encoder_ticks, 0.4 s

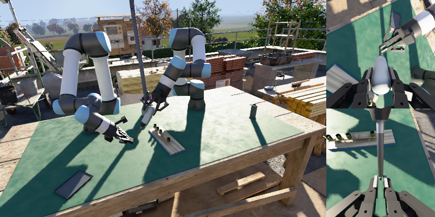R joints -16 4 130 119 48 69, 489 -232 120, 0 69 -72, 100 1 0, 10. L joints 28 13 99 131 59 -1, 487 -100 268, 1 -58 -81, -57 -67 47, 32. Camera 1313 -317 676, -85 29 -43, 35 94 -5
1872,2088,3525,3404,2595,2828,10,2368,2198,3172,3539,2720,2035,32

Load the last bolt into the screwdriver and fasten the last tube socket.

1857,2084,3522,3384,2599,2810,10,2366,2195,3173,3538,2718,2034,22
